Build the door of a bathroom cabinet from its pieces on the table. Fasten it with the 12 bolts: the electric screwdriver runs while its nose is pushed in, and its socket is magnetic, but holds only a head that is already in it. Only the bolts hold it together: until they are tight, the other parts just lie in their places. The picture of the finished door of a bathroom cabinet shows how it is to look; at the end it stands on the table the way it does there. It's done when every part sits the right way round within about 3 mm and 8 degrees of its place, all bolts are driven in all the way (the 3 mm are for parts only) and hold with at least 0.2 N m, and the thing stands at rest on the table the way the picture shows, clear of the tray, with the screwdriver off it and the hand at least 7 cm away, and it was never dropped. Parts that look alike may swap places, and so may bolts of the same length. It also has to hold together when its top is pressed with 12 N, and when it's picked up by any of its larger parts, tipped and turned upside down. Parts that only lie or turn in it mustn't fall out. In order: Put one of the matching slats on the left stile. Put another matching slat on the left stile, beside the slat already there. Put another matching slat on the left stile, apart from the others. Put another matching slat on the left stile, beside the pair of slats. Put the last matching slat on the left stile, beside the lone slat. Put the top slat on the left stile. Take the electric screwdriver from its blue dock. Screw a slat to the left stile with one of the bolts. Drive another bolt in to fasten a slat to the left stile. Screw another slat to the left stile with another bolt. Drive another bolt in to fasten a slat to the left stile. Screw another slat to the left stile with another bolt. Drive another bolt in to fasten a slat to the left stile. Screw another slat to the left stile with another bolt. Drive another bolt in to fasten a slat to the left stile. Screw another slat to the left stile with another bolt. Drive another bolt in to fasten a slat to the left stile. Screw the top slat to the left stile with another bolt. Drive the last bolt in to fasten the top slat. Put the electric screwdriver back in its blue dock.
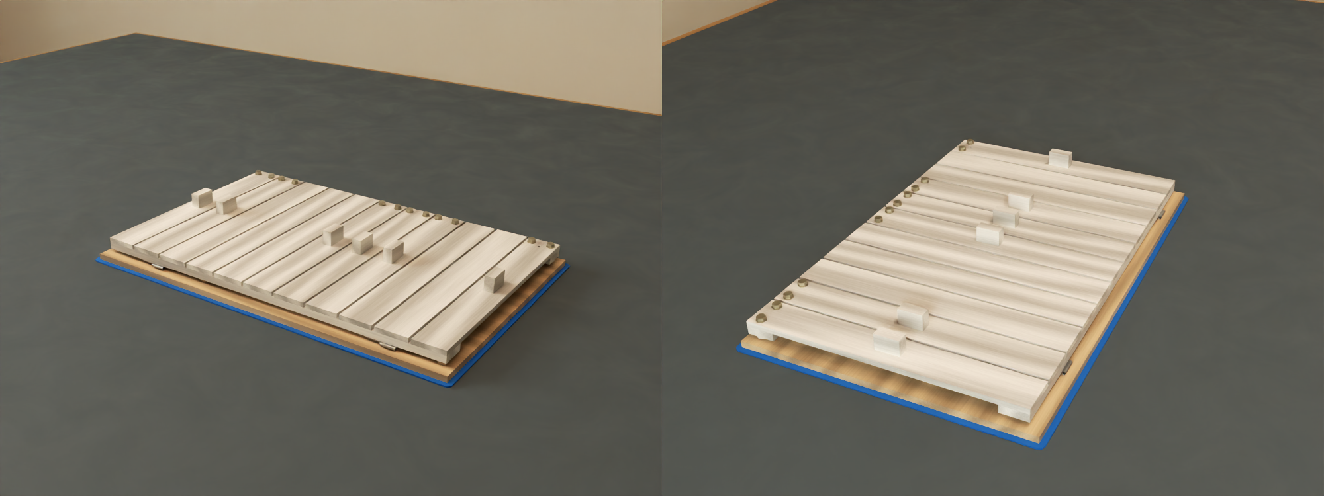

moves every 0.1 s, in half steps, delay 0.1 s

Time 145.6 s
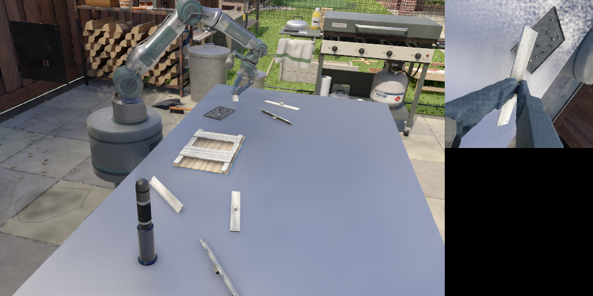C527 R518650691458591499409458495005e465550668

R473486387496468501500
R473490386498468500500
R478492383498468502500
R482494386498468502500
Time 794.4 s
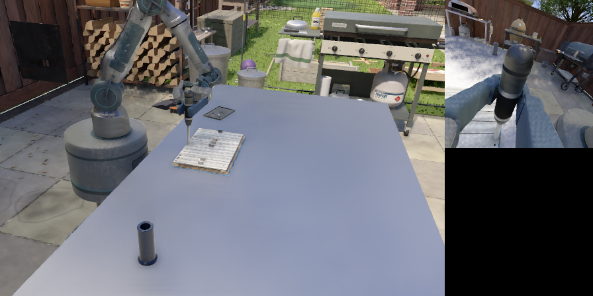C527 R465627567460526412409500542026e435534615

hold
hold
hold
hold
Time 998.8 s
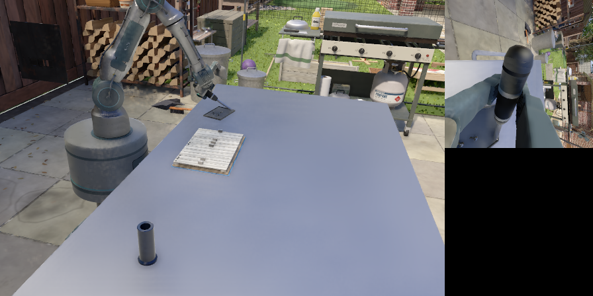C527 R487647692505555583553428545026e432533621

R504500499497498500500
R503500500493496502500
R500502500487492502500
R497502500486490500500
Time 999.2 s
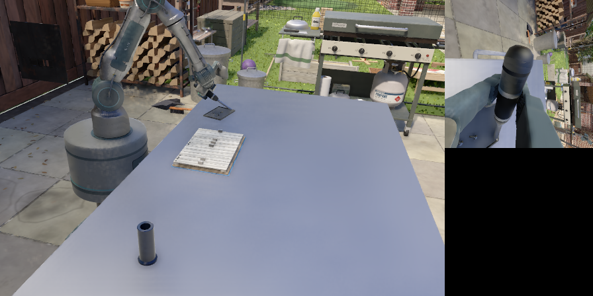C527 R487647692503558582552430548026e432533622

R497502497486490500500
R496502496486490502500
R494502497486490502500
R495502497484490500500
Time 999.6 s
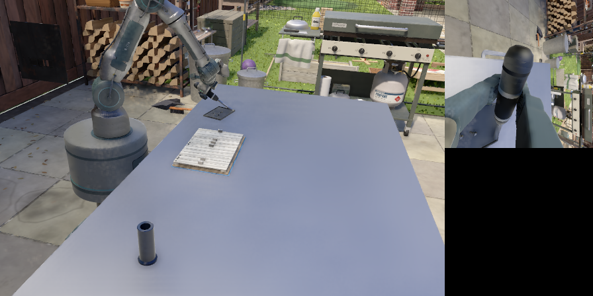C527 R487648692497566575549435559026e431533623

R494502500486490502500
R496502498486490501500
R496502498484490502500
R495502496484488502500
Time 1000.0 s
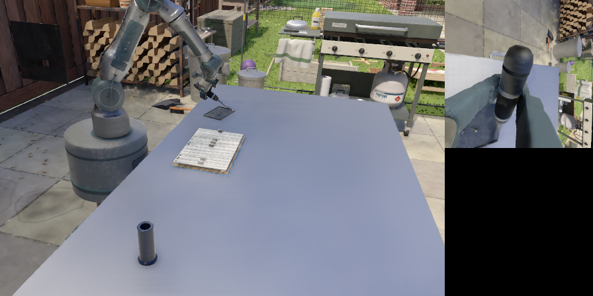C527 R486649692491574567545443569026e430533624

R495502496484488502500
R495502496487488502500
R495502496485488503500
R495502496485488502500
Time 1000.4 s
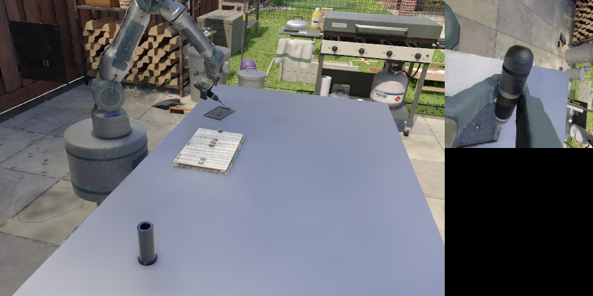C527 R486650691486581557540452578026e430533626

R495502496485488502500
R495502496485488502500
R495502496485488501500
R495502496483488502500
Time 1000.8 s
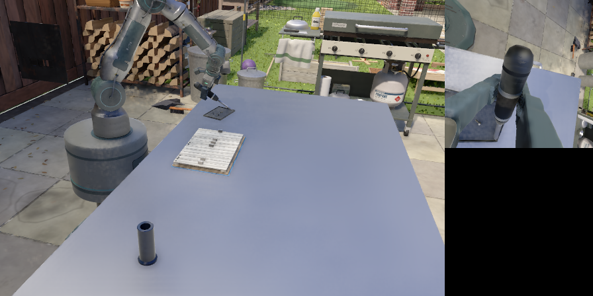C527 R485651690481587545535463586026e431534628

R495502494484486503500
R495500494484486503500
R495500493484486503500
R496500495482488503500
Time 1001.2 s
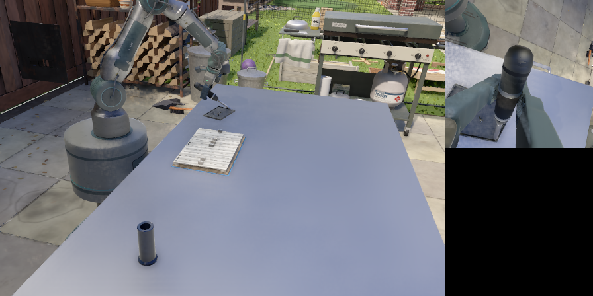C527 R484652689476592532528475593026e432536631

R496500495482486502500
R496498495482486504500
R494498495482486503500
R495500495482484503500
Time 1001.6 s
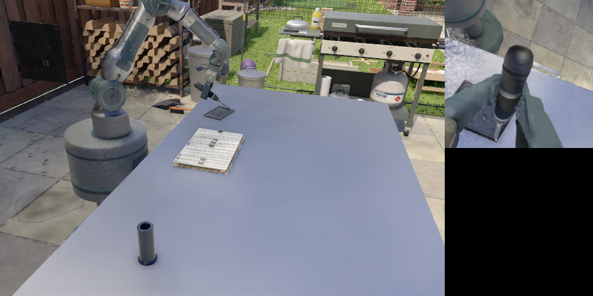C527 R484652688472594517521488597026e434538635

R494500493480484503500
R495500493480484502500
R495500493480482503500
R495498493478482503500
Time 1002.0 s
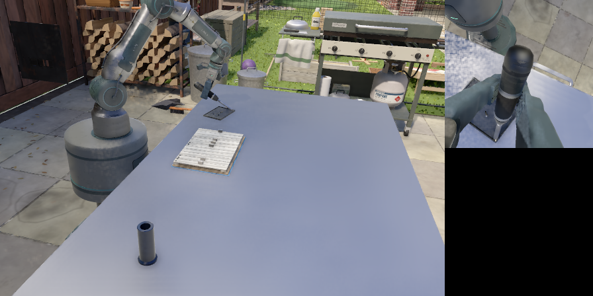C527 R483653687470595500511503599026e436540640

R497496492478482504500
R496496492476482503500
R496498490476482502500
R496498490476480501500
